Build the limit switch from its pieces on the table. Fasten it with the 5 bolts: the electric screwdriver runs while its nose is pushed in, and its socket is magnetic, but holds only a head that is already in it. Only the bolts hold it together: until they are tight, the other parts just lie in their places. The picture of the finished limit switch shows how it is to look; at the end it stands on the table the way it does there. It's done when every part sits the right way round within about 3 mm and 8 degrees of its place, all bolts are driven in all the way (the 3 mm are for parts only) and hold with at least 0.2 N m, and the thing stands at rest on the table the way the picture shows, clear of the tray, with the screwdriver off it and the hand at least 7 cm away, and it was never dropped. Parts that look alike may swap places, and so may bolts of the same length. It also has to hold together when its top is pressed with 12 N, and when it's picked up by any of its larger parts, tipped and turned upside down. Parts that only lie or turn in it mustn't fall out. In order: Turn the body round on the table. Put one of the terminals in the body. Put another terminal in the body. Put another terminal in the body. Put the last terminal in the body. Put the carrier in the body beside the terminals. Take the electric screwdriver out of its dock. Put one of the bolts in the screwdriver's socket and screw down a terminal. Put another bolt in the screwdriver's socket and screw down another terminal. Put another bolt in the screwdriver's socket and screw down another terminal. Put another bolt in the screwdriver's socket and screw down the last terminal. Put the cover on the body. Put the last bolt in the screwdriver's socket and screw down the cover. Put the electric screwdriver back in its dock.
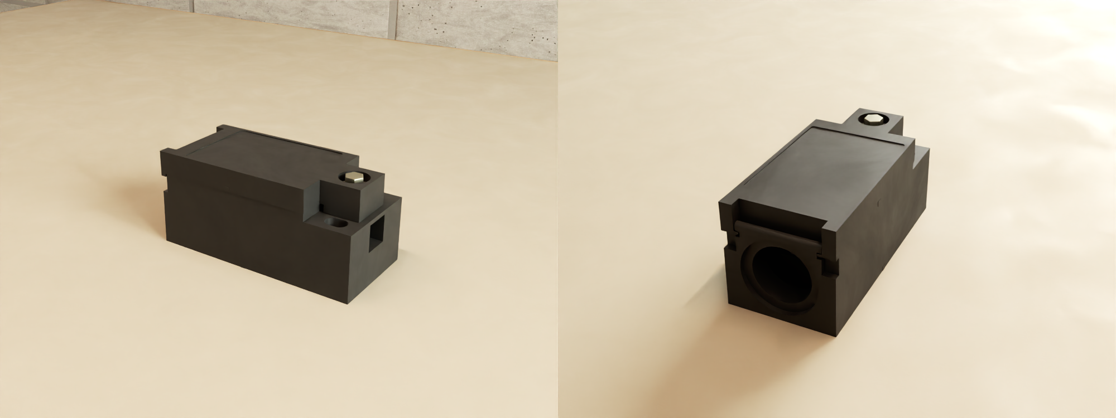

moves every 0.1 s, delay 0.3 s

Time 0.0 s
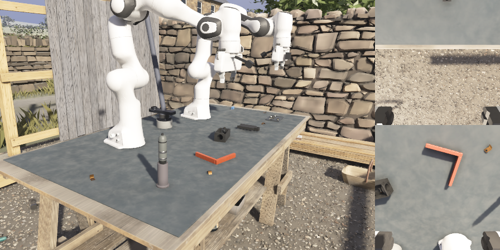C515 R542536555501600499446499416080e433458599 L624529645500600500554500584080e543462732

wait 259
R500500500500500500460 L500500500500500500496
R499505497500498500500 L495503499500499500500
R497512494500496500500 L488508498500498501500
R494522488499490501500 L476515496500496501500
R491530484498483502500 L465521496500492502500
R488538480497476503500 L458526495500489503500
R487540478497472503500 L458529496500487504500
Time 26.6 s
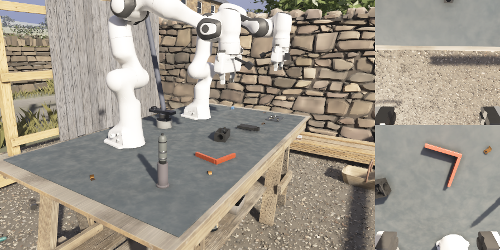C515 R541539553500600499449499414057e434458598 L621531645499600500552500585076e541461733

R487541477498471504500 L457531496500486504500
R488542476498470505500 L455530494500486504500
R488543476498470505500 L455529494500486504500
R488543478498470505500 L456530493500486504500
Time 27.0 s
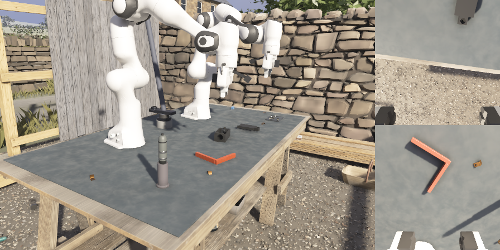C515 R537552546497600495478495403040e437459595 L607540643495600500540502592076e537460735

R489542478499470505500 L457530492500486505500
R490543478499470505500 L458531491501486505500
R491542477499471506500 L458530492501486505500
R491542477499472506500 L457530494501487504500
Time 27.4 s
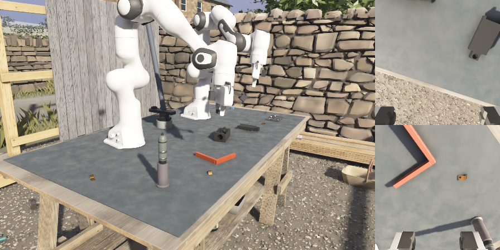C515 R532570536492599491522492403040e445461590 L588553640490600498519503598076e533460736

R491540477500477505500 L457530495501487504500
R490539479500483504500 L457530494501487504500
R491530483500489502500 L459529494501489504500
R493521489500495501500 L461528493501493503500
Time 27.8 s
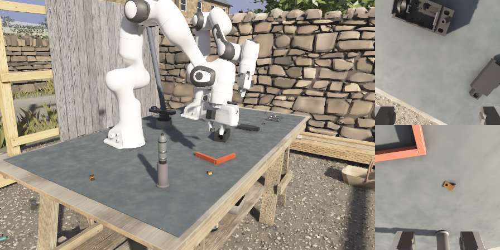C515 R528587527488598486562496421040e455465582 L570565637484599497498503600076e532460734

R496509494 L470522495501496502500
R499504498 L479514497
L490505498
hold
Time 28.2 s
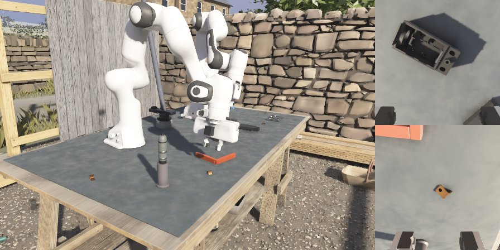C515 R524600520487598484575499434040e462470574 L553577634480598496482500598076e532461729

L500500500
hold
hold
hold
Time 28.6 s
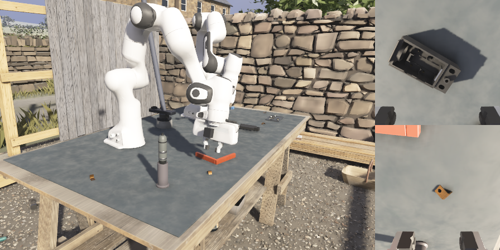C515 R524601520487598484575499434040e462470574 L548581633479598497481499598076e532462727

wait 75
L500501500
L500504499499505499500
L501507498498511499500
L501509497497519498500
L501510496495526496500
L501511496495531496500
L501511497495533496500
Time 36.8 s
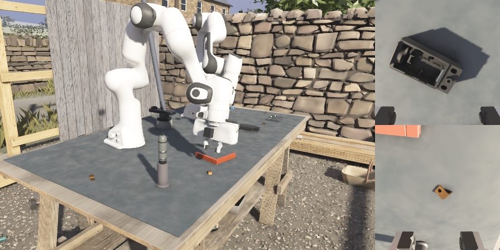C515 R524601520487598484575499434040e462470574 L548583633480598497489501599076e533462726

L502511497495534495500
L501511496495534495500
L501511497496534496500
L500511497497534496500
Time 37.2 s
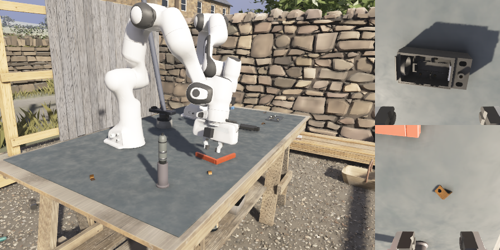C515 R524601520487598484575499434040e462470574 L548588632484599498537508593076e536464722

L500511498497534496500
L501511498497533496500
L502510498497533496500
L501511497498534496500
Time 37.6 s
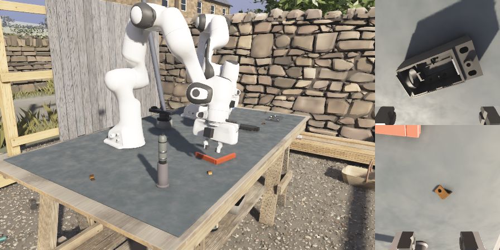C515 R524601520487598484575499434040e462470574 L549592630489599499578509562076e539466718

L501511497499534496500
L501511498499533496500
L501512498499531497500
L501514499500528497500
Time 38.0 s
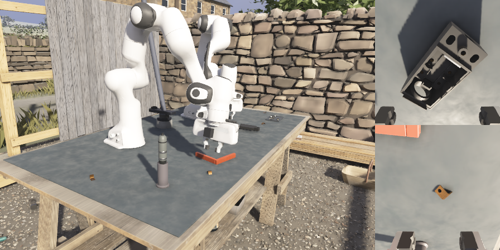C515 R524601520487598484575499434040e462470574 L549596629494600499597506523076e541468716

L501513500500520498500
L500511500500512499500
L500506500500505500500
hold
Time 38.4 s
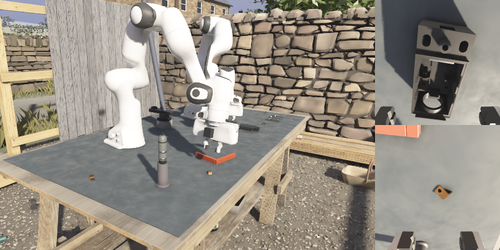C515 R524601520487598484575499434040e462470574 L550601629499600501597502477076e544470712

hold
hold
hold
hold
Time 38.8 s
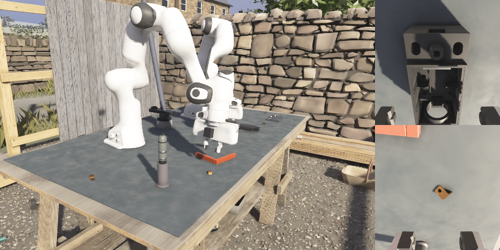C515 R524601520487598484575499434040e462470574 L550604629499600501594501466076e546472710

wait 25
L500502500
L499506500
L499511501
L499516500499500499500
L499518500
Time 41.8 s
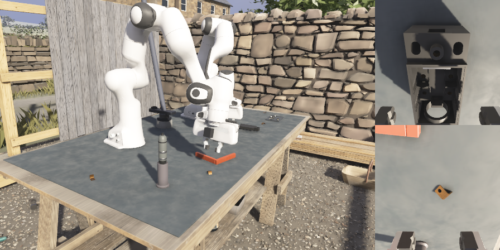C515 R524601520487598484575499434040e462470574 L550605629499600501594501467076e546472710

L499517499
L499513499
L499510499
L499506500
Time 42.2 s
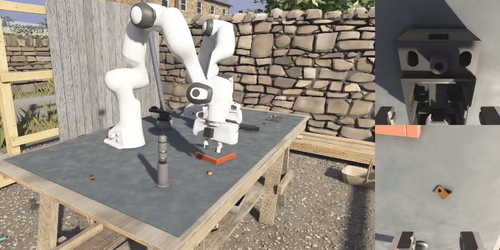C515 R524601520487598484575499434040e462470574 L549612629500600500594500467076e548476705

L500504500
L501502500
hold
hold
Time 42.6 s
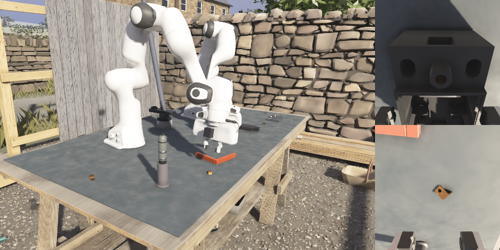C515 R524601520487598484575499434040e462470574 L549615628500600500594500467076e548477703

L500500500500500500495
hold
hold
L500500500500500500505
L500500500500500500505
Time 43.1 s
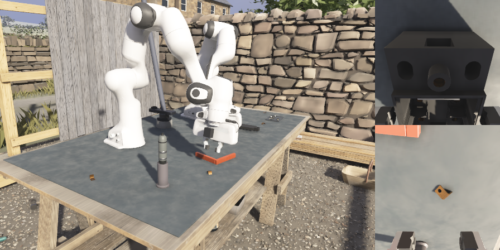C515 R524601520487598484575499434040e462470574 L549615628500600500594500467076e548478703

L500500500500500500505
L500500500500500500505
L500500500500500500505
L500500500500500500505
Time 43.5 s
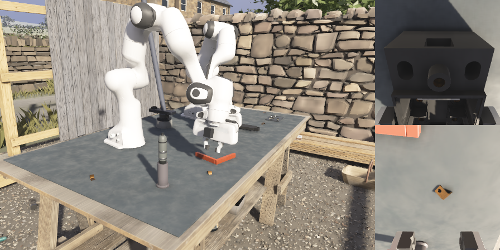C515 R524601520487598484575499434040e462470574 L549615628500600500594500467065e548478703

L500500500500500500505
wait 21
L500499500500499500500
L500496499500497500500
L500495499500490500500
L500495499500481500500
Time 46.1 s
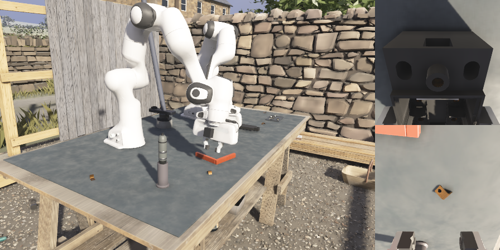C515 R524601520487598484575499434040e462470574 L549615628500600500594500467061e548478703

L500496500500472500500
L500497499500467500500
L500498499500464500505
L499499499500464500500
